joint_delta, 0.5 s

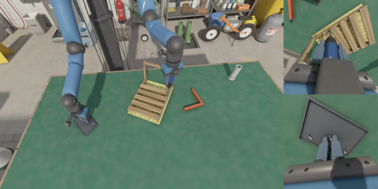R joints 30 15 66 0 -82 -170, 462 -435 18, 0 0 -100, -64 -77 0, 11. L joints -15 39 65 0 -104 7, 634 70 225, -1 0 -100, -14 -99 0, 34. Torso joints 760. Base. Camera 994 -290 802, -52 26 -81, 53 85 -6

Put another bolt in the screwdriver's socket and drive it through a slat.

R500495508500497501500 L500500506499495500489 B500500500
